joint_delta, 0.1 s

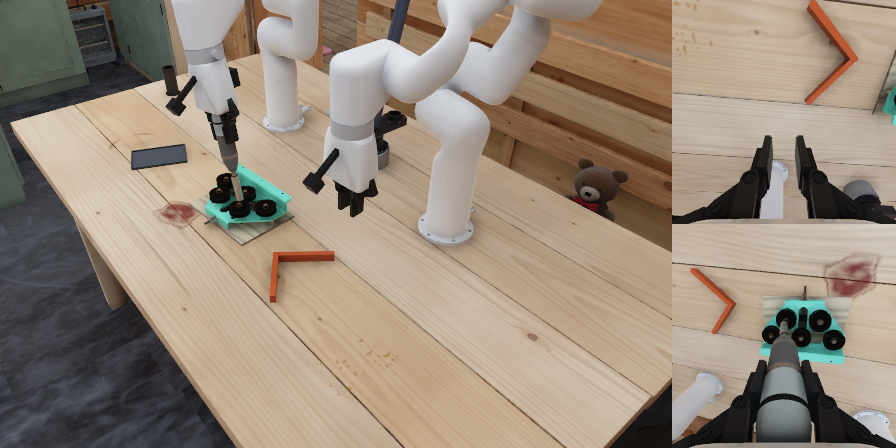R joints 15 -4 23 122 13 57 25, 414 -16 232, -3 18 -98, 9 -98 -18, 36. L joints 12 -39 -6 157 -4 62 14, 329 305 190, -1 0 -100, 9 -100 0, 24. Camera 890 962 810, -49 -61 -62, -78 62 0

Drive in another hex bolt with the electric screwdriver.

R498501498507501491493464 L500500501500500500500500
